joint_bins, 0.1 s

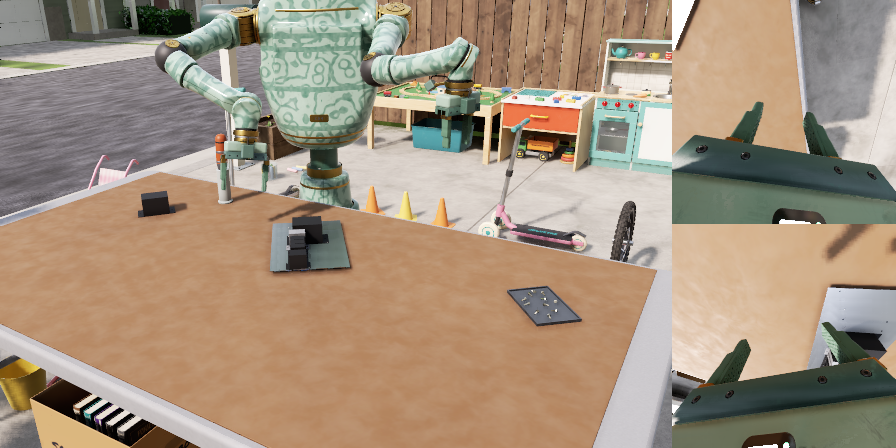R joints 84 36 -111 99 79 -75 76, 491 -187 131, 27 -7 -96, -33 93 -16, 100. L joints 72 -16 62 75 -16 -130 34, 541 377 263, 1 -1 -100, -60 80 -1, 56. Torso joints 399. Base. Camera 2100 152 662, -93 -5 -37, -4 100 -3

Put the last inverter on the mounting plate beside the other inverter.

130 138 123 132 134 129 117 232 128 128 128 128 128 128 128 131 128 128 128 128
